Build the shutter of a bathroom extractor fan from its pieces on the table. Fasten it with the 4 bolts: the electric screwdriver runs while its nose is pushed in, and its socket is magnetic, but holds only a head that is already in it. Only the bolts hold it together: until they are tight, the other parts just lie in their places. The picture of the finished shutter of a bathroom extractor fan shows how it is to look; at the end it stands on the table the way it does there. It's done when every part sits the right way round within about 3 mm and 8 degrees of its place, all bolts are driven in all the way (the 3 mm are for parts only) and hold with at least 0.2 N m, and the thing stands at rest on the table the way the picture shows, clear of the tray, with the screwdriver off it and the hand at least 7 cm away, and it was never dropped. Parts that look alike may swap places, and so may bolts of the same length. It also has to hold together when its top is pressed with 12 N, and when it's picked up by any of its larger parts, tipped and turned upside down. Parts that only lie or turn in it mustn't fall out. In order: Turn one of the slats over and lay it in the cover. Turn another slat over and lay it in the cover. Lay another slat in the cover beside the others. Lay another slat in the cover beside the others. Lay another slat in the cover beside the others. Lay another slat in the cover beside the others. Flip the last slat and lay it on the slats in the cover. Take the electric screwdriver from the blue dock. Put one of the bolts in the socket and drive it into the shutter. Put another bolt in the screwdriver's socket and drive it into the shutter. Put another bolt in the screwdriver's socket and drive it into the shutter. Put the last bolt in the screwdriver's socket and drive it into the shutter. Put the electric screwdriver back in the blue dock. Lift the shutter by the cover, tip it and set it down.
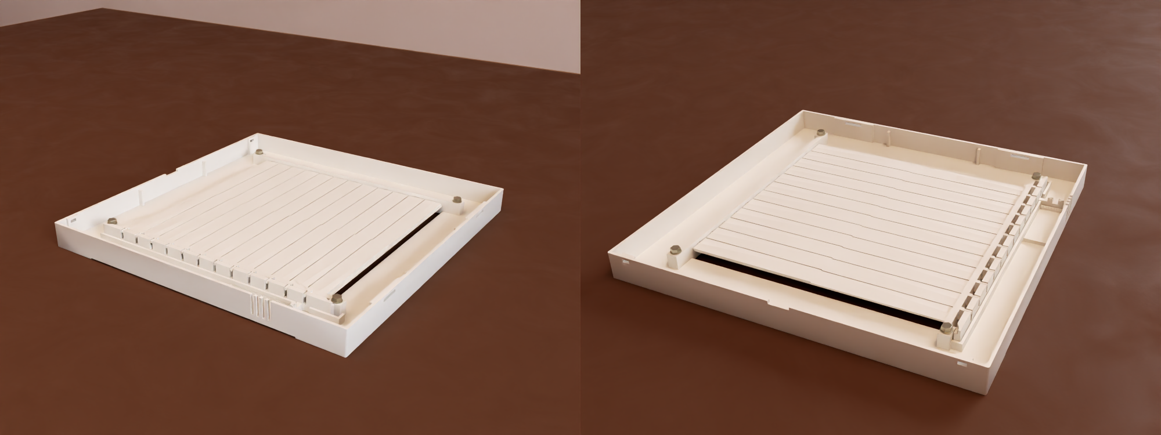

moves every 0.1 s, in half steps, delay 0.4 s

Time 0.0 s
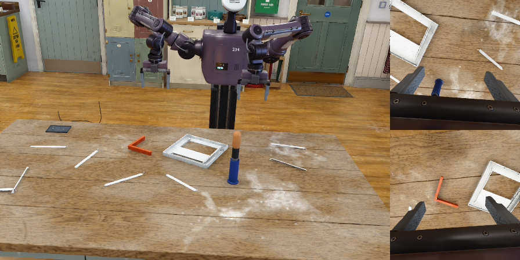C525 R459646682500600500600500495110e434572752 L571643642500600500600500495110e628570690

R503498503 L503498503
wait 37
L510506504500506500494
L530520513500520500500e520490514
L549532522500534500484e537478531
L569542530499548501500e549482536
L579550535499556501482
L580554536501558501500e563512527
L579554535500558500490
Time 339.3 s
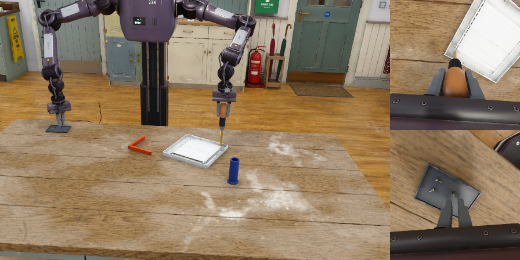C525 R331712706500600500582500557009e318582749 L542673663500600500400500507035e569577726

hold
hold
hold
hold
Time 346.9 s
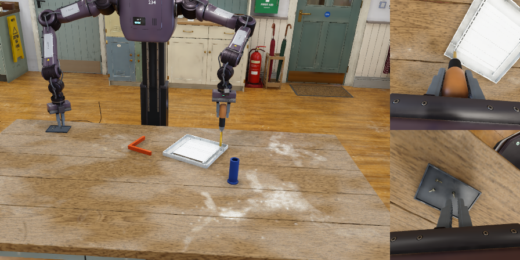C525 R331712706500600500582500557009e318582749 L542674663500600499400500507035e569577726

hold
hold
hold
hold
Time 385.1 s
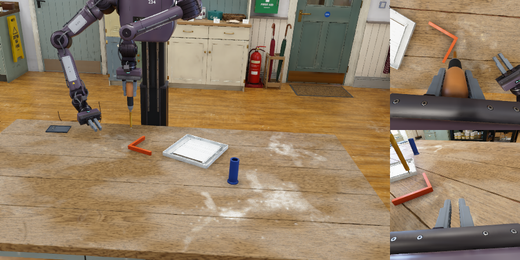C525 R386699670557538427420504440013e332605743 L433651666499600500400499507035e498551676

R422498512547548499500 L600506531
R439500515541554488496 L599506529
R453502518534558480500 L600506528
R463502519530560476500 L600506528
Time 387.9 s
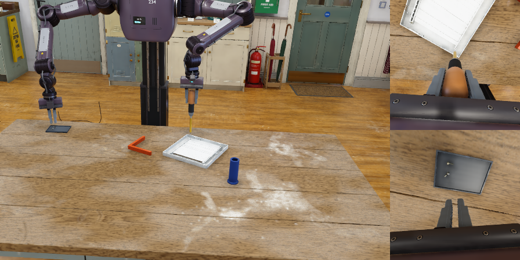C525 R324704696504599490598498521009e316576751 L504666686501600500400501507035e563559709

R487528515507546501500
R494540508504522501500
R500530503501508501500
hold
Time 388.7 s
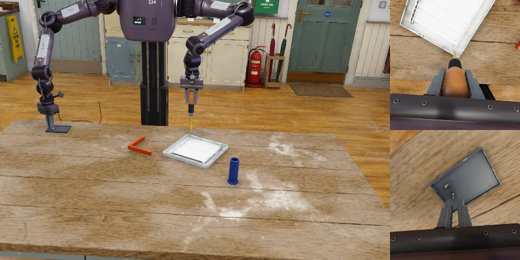C525 R318712702500600501587501451009e318584749 L504666686501600500400501507035e563559709

hold
hold
hold
hold
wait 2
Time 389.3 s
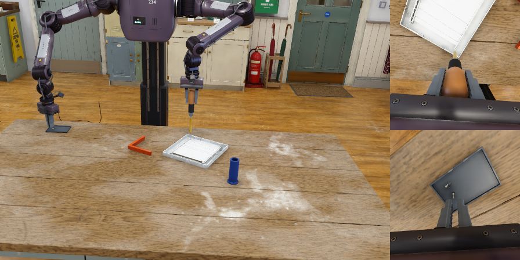C525 R318712702500600501587501451009e318583749 L504666686501600500400501507035e563559709

hold
L500498500
L500506494
L500516489
L500518492499500501500
L500512497
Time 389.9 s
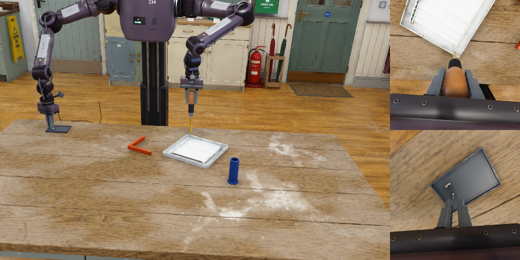C525 R318712702500600501587501451009e318583749 L504666686501600500400501507035e563559709

L501504501
hold
R500498503
hold
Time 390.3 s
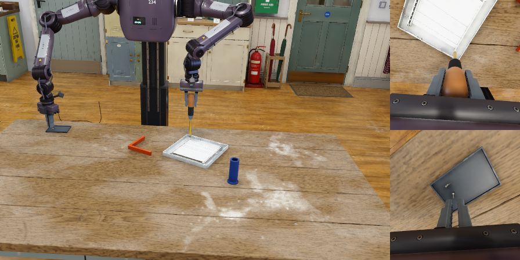C525 R318712702500600501587501451009e318583749 L503670684500600500400500507035e562560707

hold
hold
L501498501
L501500501
L503502503
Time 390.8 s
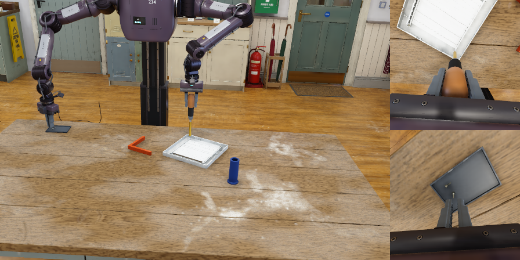C525 R318712702500600501587501451009e318583749 L503670684500600500400500507035e562561707

L503504503
hold
L501502501
hold
hold
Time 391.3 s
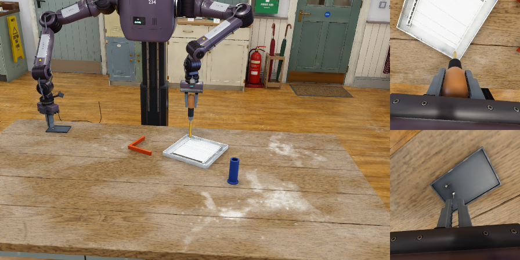C525 R318712702500600501587501451009e318583749 L503671684500600500400500507035e562561707

hold
hold
hold
hold
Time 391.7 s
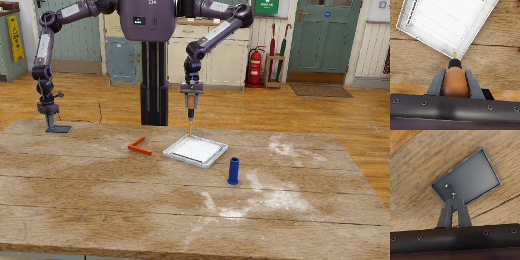C525 R318712702500600501587501451009e318583749 L504672684500600500400500507035e562561707

L501500501
L501506501
L500506503
L500506503
hold
L501506501
L503508503
hold
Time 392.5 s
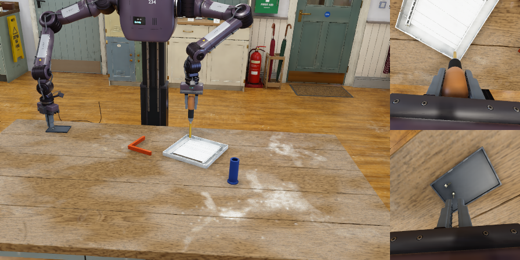C525 R318712702500600501587501451009e318583749 L503673684500600500400500507035e561562706

L503506503
hold
L503508503
hold
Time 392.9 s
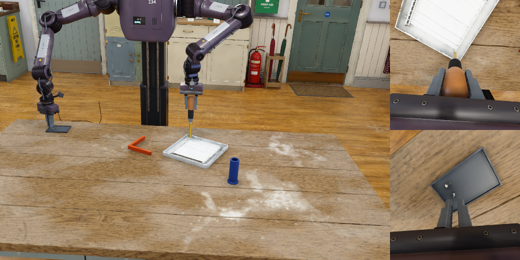C525 R318712702500600501587501451009e318584749 L503673684501600500400501507035e561562706

L503508503
L503510503
hold
hold
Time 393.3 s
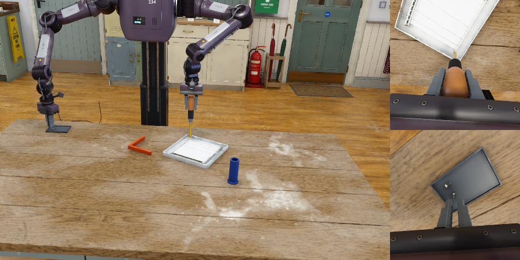C525 R318712702500600501587501451009e318584749 L503674684500600500400500507035e561562706

hold
hold
hold
Le518558536
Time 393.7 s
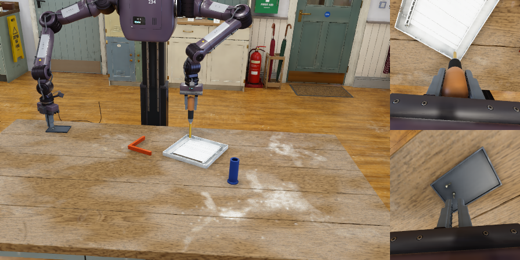C525 R318712702500600501587500451009e318584749 L503674684501600500400501507035e561562705

hold
L506510503
hold
hold
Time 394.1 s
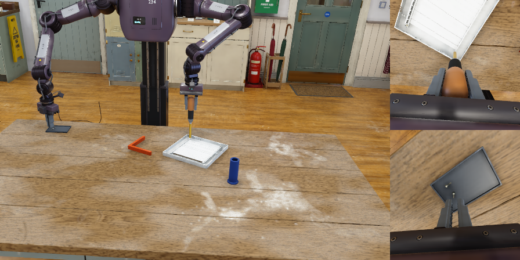C525 R318712702500600501587501451009e318584749 L503674684501600500400501507035e561562705

hold
hold
L503510503
hold
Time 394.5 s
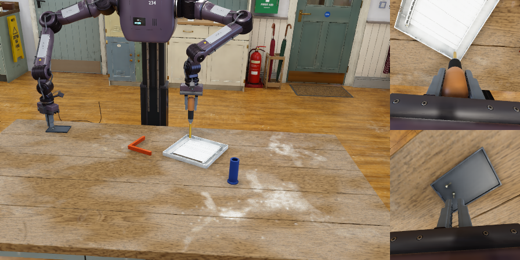C525 R318712702500600501587501451009e318584749 L503674684500600500400500507035e563569710

hold
hold
L503510503
hold
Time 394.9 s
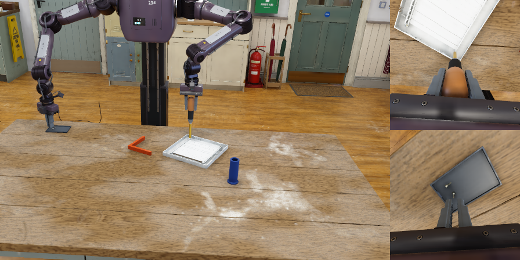C525 R318712702500600501587500451009e318584749 L503674684501600500400501507035e563569710

hold
L503510503
hold
hold
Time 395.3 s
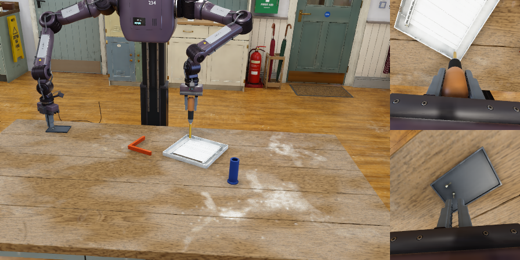C525 R318712702500600501587501451009e318584749 L503674684501600500400501507035e563569710

L503510503
hold
hold
L503512503
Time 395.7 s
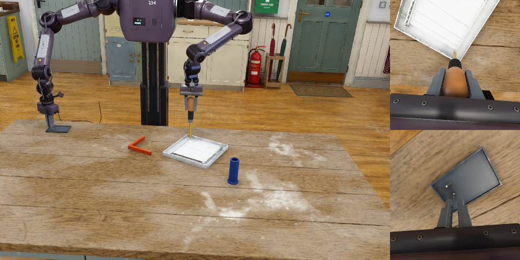C525 R318712702500600501587501451009e318584749 L503675684501600500400501507035e563569710

hold
L503510503
hold
hold
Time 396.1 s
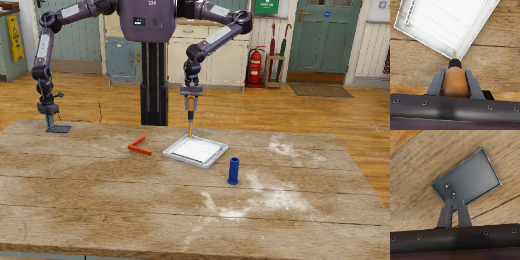C525 R318712702500600501587500451009e318584749 L503675684501600500400501507035e563569710

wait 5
Le508568545
hold
hold
hold
hold
L503508503
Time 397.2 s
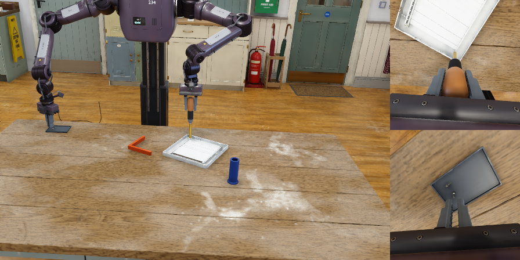C525 R318712702500600501587501451009e318584749 L503675684502600500400502507035e563573711

L503498503
L506494500503500503500
L513496499506500509500
L520502495507500513500
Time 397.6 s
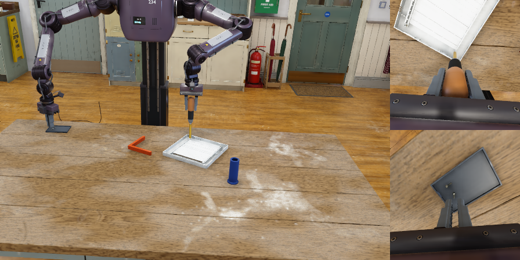C525 R318712702500600501587501451009e318584749 L503675684500600500400500507035e564577715

L527504490510500518500
L530504488513500521500
L531506486513500521500
L530508485514500520500
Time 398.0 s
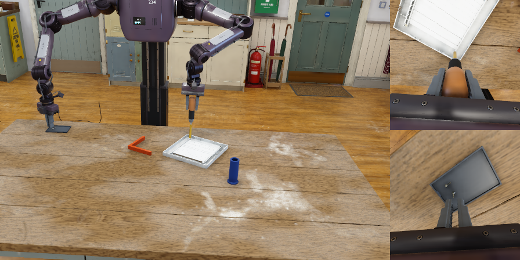C525 R318712702500600501587501451009e318584749 L505674683496600503400496507035e565576717

L530510485514500520500
L530512485513500521500
L528512486511500520500
L521500490508502514500
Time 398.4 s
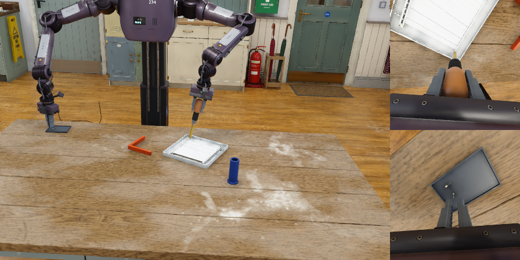C525 R318712702500600501587501451009e318583749 L512675679479597512402479505035e568573721

L510470496500500500500
L493444499494500491500
L463442497493500490500
L438452494494500489500
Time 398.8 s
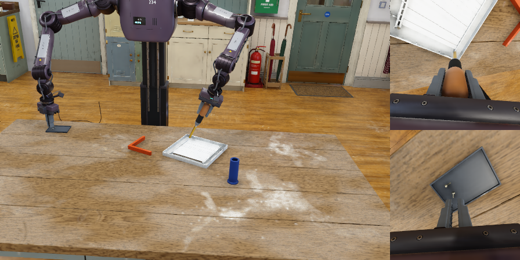C525 R318712702500600501587501451009e318583749 L518677676463591522408462502035e567575720

L417466489496500490500
L404476485496500493500
L400480486496500493500e461516440
L401480488493500493500
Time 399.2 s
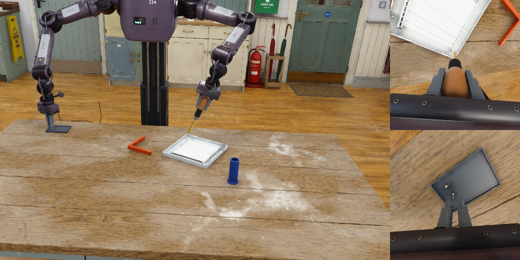C525 R318711702500600501587501451009e318583749 L513667675469593518405468504035e568572721

L402478492493500493500e447510434
L404478494496500493500e438494426
L404480491496500493500e429482422
L404480488496500493500e420474424
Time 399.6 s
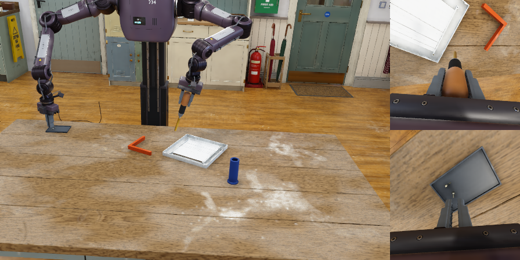C525 R318712702500600501587501451009e318584749 L492662671476596515403475505035e562575711

L404478488496500493500e411470430
L405476489493500493500e404466437
L405478492493500493500e396460445
L405478492496500493500e390464454
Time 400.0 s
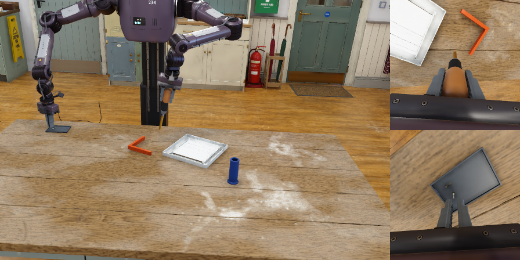C525 R318712702500600501587501451009e318584749 L470658668482598511402481506035e549574695

L404478491496500493500e383460464
L405478489494500491500e379450476
L405476486493500493500e378454488
L408480489494500494500e377462500
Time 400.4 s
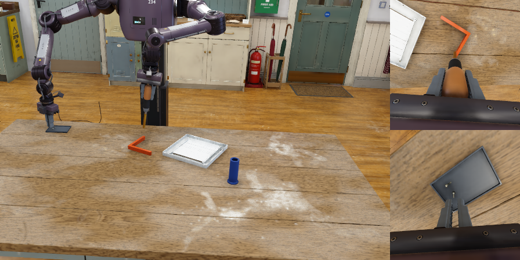C525 R317711702500600501587501451009e318583749 L448654665488599507401487506035e528567681

Re496506499 L408478489494500494500
L418484491494500494500e388488520
Re493508501 L441500497496500496500
L462506495496500499500e442504518
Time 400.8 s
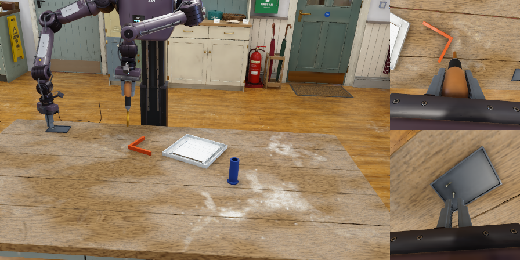C525 R318712702500600501587500451009e319583749 L426650662495600504400494507035e502557675

Re494508500 L489508500
Le486498506
Re494508500
Le490496504
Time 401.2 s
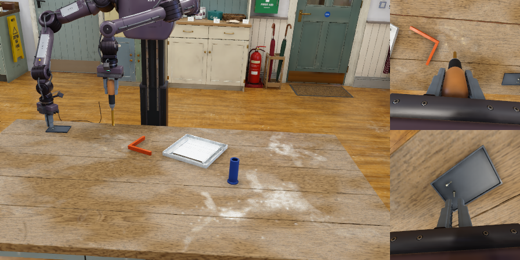C525 R317712702500600501587500451009e319582749 L409649660499600501400499507035e479554678

Re494508500
Le490496504
Re493508499
Le490496504
